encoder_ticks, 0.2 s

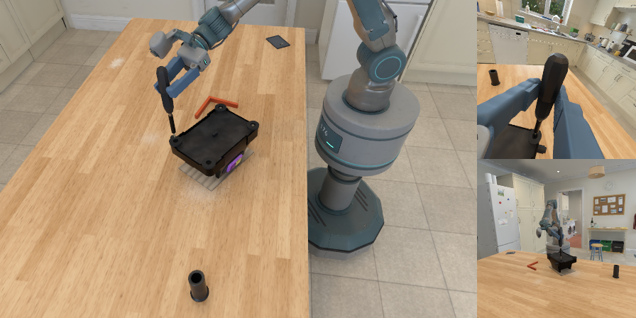R joints 16 27 100 101 44 56, 756 -29 328, 81 48 -34, 51 -86 -1, 28. Torso joints 106. Base. Camera 839 730 858, -25 -62 -74, -93 37 0
2226,2360,3190,3196,2547,2682,28,106,0,0,2048

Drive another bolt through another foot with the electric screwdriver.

2226,2367,3193,3206,2549,2668,15,106,0,0,2048
